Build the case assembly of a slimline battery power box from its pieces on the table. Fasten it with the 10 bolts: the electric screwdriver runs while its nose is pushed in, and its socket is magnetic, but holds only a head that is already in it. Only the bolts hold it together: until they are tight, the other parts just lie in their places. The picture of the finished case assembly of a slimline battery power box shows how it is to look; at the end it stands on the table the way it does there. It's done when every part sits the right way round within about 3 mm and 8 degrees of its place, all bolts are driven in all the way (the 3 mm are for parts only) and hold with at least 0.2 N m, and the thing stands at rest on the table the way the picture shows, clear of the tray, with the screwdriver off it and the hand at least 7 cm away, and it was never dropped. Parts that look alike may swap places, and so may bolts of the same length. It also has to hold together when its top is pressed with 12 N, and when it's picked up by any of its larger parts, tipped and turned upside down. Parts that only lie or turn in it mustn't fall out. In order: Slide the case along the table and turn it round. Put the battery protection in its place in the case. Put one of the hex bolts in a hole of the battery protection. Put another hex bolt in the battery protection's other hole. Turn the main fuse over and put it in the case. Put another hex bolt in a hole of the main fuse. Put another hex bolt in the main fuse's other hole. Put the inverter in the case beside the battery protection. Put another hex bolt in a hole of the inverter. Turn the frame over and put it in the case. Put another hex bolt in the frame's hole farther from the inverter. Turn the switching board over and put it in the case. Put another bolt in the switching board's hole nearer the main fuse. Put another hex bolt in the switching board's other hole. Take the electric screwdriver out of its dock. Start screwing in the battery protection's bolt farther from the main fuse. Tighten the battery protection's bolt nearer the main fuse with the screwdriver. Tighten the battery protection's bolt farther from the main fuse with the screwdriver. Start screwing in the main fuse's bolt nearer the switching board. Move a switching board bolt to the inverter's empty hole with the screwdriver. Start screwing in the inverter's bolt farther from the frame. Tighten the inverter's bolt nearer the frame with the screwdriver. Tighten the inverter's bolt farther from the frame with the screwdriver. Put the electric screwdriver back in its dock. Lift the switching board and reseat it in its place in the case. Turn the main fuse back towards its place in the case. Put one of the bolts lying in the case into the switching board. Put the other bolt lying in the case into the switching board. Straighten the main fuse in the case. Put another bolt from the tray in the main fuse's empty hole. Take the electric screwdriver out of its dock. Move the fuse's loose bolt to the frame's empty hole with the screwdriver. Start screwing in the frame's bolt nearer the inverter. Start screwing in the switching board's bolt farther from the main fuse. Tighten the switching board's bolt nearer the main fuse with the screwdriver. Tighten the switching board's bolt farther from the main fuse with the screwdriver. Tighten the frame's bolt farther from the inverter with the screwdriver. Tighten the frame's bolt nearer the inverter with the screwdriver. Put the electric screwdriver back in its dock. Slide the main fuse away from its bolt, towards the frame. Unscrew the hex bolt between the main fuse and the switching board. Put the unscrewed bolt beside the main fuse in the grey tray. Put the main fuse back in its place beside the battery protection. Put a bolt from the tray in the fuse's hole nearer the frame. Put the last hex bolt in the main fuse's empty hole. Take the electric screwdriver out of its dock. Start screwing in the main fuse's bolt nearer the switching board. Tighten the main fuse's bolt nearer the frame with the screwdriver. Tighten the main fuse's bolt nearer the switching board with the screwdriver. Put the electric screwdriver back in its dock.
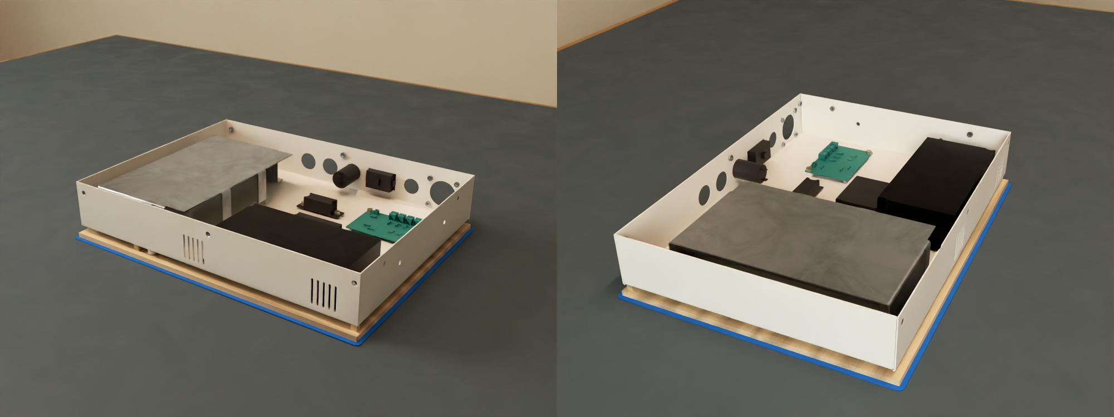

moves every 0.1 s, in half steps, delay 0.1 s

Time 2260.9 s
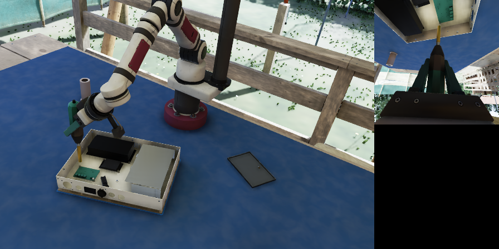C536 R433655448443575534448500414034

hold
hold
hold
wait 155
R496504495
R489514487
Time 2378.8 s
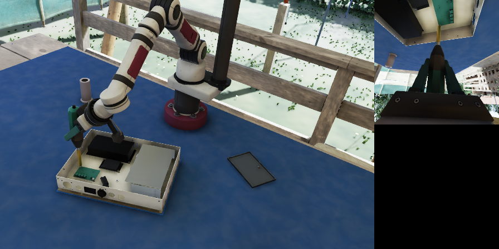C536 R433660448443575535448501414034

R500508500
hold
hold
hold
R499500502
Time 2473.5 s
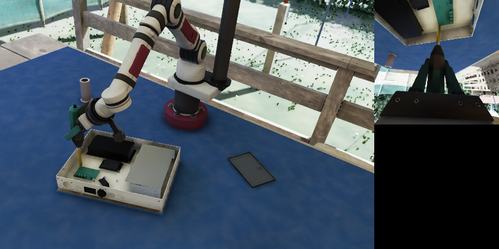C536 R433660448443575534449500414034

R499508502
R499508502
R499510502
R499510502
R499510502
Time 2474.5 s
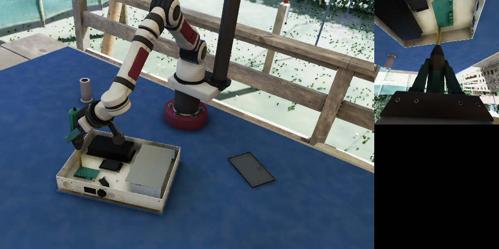C536 R433662448443575534449500414034

hold
R498508499
hold
hold
R499506502
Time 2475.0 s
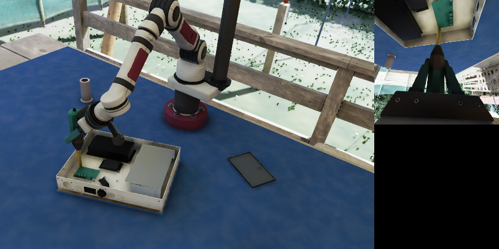C536 R433662448443575534449501414034

hold
hold
hold
R497508500
hold
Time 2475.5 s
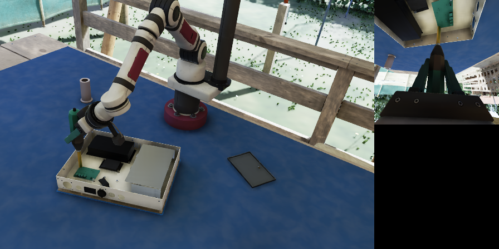C536 R433662448443575534449500414034

hold
hold
hold
hold
hold
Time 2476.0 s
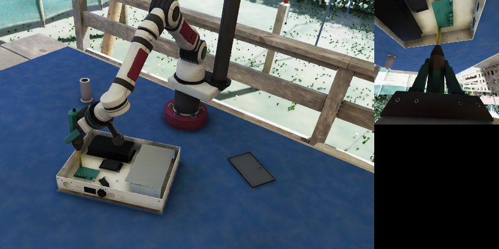C536 R433662448443575534449500414034

hold
hold
R500506500
hold
hold
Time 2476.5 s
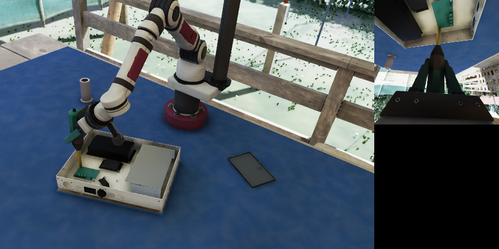C536 R433662448443575534449500414034

hold
hold
hold
hold
hold
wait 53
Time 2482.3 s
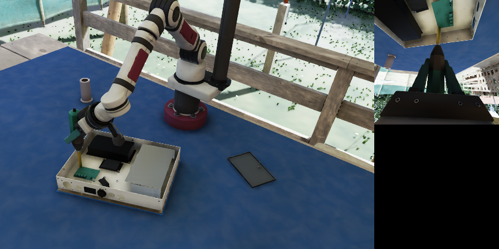C536 R433662448443575534449500414034

hold
hold
hold
hold
hold
hold
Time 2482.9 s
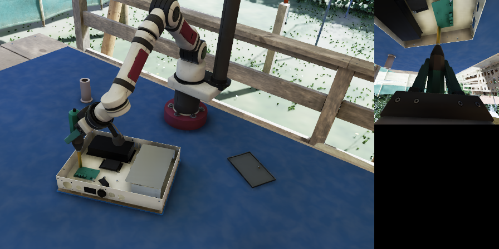C536 R433662448443575534449500414034

hold
hold
hold
hold
hold
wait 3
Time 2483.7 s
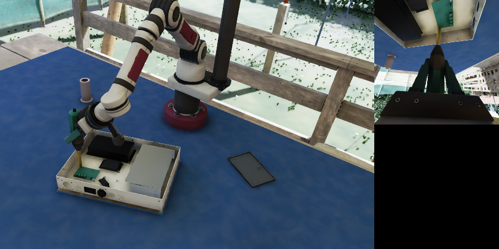C536 R433662448443575534449500414034

hold
hold
hold
hold
hold
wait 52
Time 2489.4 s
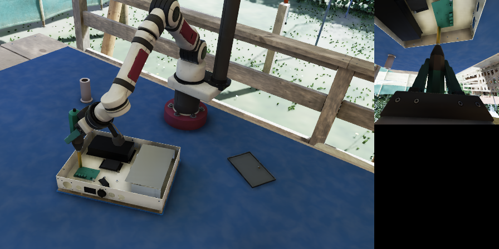C536 R433662448443575534449500414034

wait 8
R499498502
R497484500
R500472497
R505464494
R517464483
R537472465500502503500
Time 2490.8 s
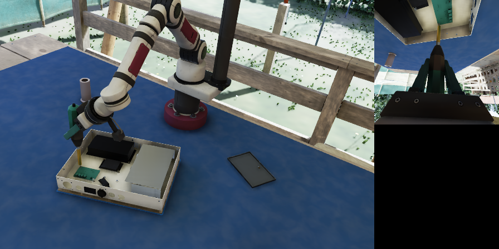C536 R433657447443575534449500414034

R555478451502502504500
R567480445503502502500
R577480445502502501500
R582482448
R582486451500502500500
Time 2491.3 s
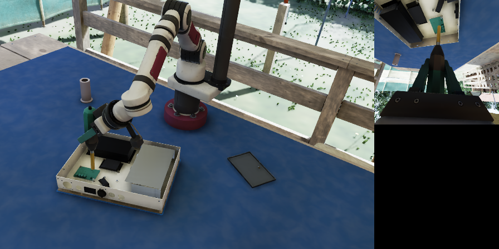C536 R448651435442573536447500415034

R583490457
R587494462498502499500
R589494466497502498500
R583496471498502496500
R572498479
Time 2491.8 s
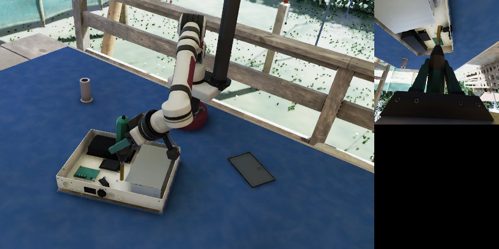C536 R472648424443573536446499416034

R558506485500502497500
R539514491
R521520495
R508516499
R503514500
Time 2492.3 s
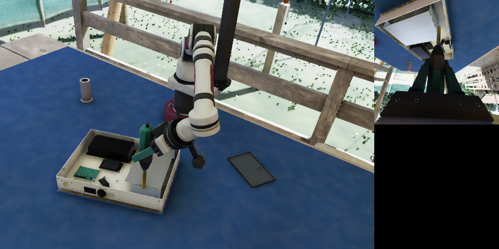C536 R485651420444575536445500417034

R500520500
R500520500
R500508500498500499500
hold
R500498500
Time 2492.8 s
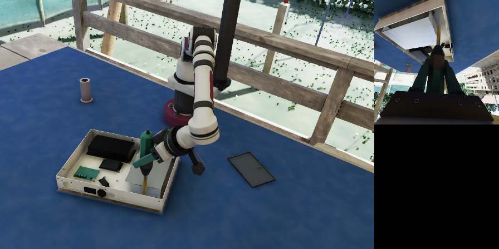C536 R485655420445575536445499417034

hold
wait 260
R510500500
R527502500
R541504498
R547506497
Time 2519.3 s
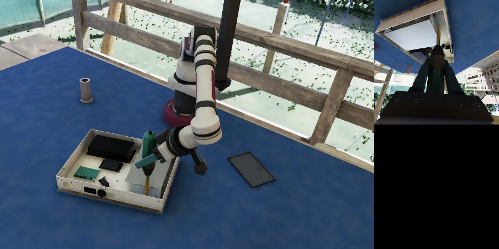C536 R488656420445575536445499417034

R540512499
R520518500
R507520500
R503516500
R500508500
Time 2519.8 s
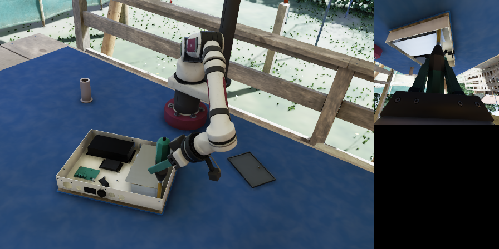C536 R495660420445575536445499417034

R500502500
hold
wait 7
R500500500
R497500500
R497498500
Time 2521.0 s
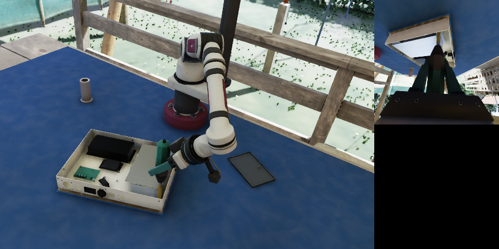C536 R495661420445575536445499417034

R497498500
R496498502
hold
R497498500
hold
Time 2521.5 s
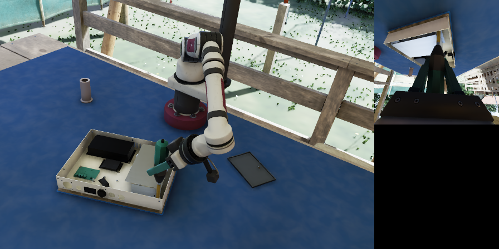C536 R494661420445575536445499416034

R499498502502500501500
hold
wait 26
R496498502
hold
hold
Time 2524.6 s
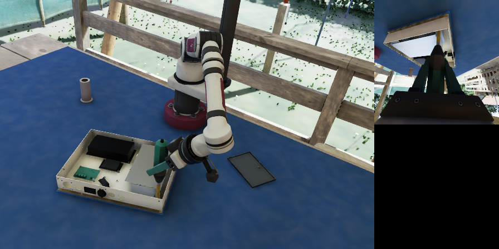C536 R494661420445576536445500416034

R499498502
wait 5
R499498502
R502498501
R502494501
R502490501
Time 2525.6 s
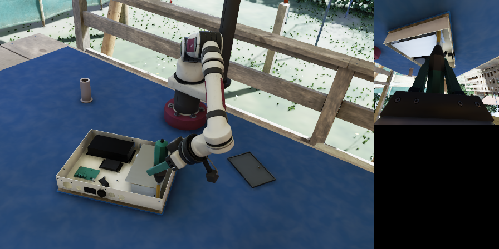C536 R494661420445575536445499417034

R500488500
hold
hold
hold
hold
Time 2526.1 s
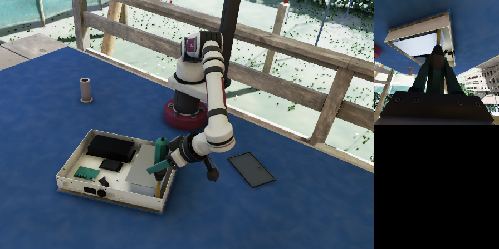C536 R494660420445575536445500416034

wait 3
R500496500
R492488501
R482480501
R470480500
R463484500
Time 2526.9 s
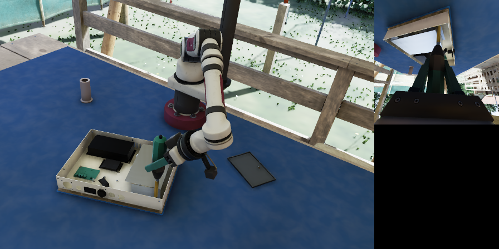C536 R492658420445575536445500416034

R467488501
R477492501502498501500
R489494502
R497496500
hold
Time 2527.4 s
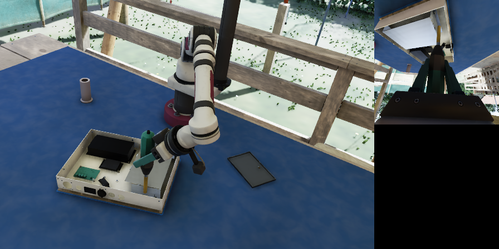C536 R485655421444575537445500416034

hold
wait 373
R503498500
R514502498
R532506496
R545506496
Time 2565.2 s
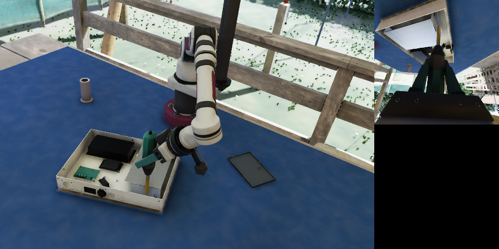C536 R487656420444574536446500416034

R547506497
R531514498
R514520498
R501520498
R500514500
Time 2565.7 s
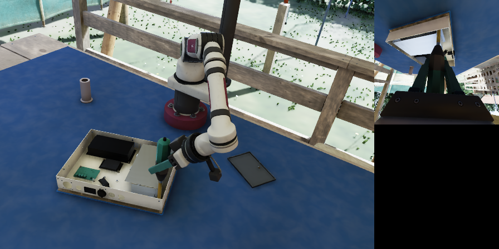C536 R496660420444574536446500416034

R500506500
hold
hold
R500498500
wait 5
R499500502
hold
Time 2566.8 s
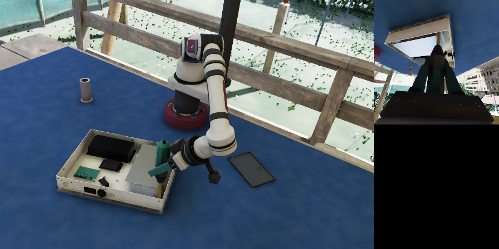C536 R495662420444575536446500416034

R497498500
R497498500
hold
R500498500
R500496500
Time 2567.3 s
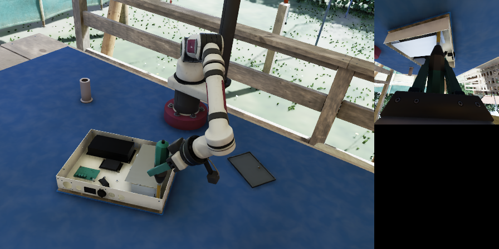C536 R495662420444575536446500416034

R499496502
hold
hold
R500498500
hold
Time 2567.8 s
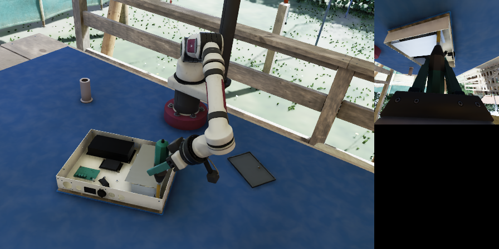C536 R494661420444575536446500416034

hold
hold
hold
hold
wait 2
R503498500
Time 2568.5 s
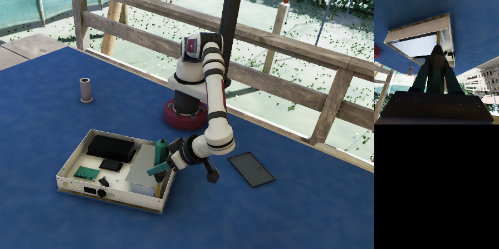C536 R494661420444575536446500416034

R504494498
R501488498
R500488500
R500492500
R500496500
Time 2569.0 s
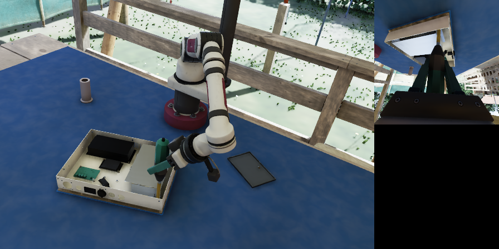C536 R495660420444575536446500416034

hold
hold
hold
hold
hold
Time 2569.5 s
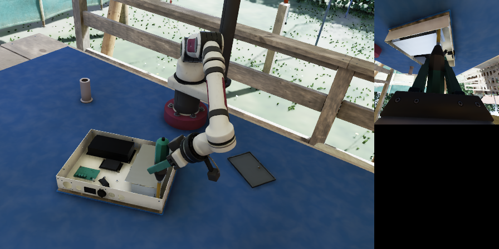C536 R495660420444575536446500416034

R498496499
R490488500
R482480501
R469482502
R462486502497500500500
R464490501
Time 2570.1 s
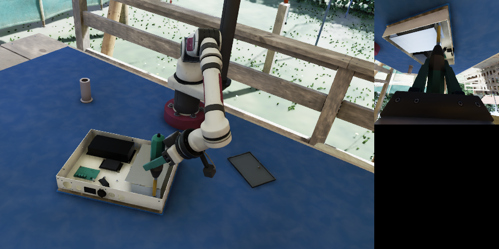C536 R491657420444575536446500416034

R477492501
R489496502
hold
R500498500
hold
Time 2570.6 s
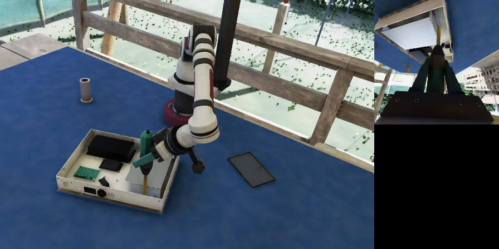C536 R485656421444575535446499416034

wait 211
R503500500
R516504502
R526510504
R522516504
R509520501
R502518501
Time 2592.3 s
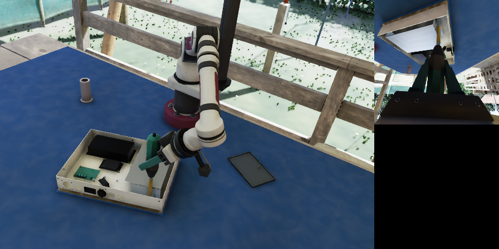C536 R489659421444575535446499416034

R500514500
hold
hold
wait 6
R500500500
hold
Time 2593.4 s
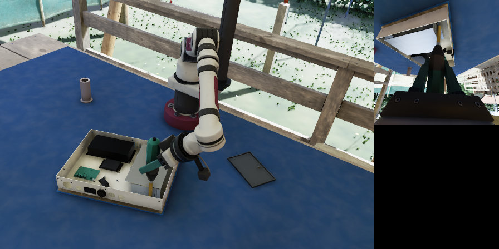C536 R489661421444575535446499416034

R502500501
R503500500
R501500498
R501502498
hold
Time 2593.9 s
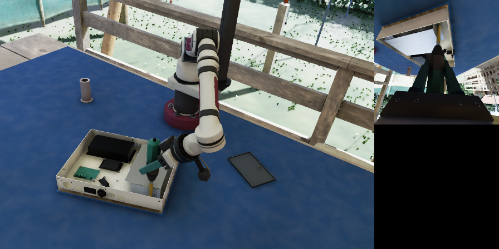C536 R489662421444575535446499416034

R500498500
hold
hold
hold
hold
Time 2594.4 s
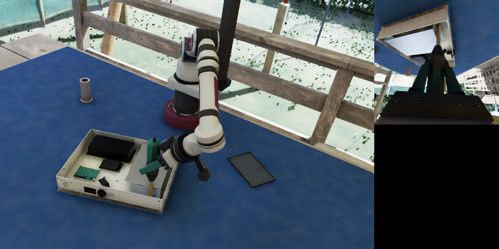C536 R489662421444575535446499416034

hold
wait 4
R500494500
R501490498
R503488500
R504486501
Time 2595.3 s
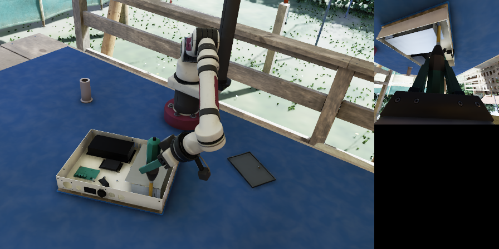C536 R489661421444575535446499416034

R507490500
R513494499
R516498499
R513498499
hold
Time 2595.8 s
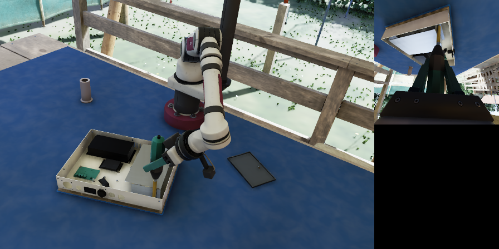C536 R492659421444575535446499416034

R503498500
hold
hold
hold
hold
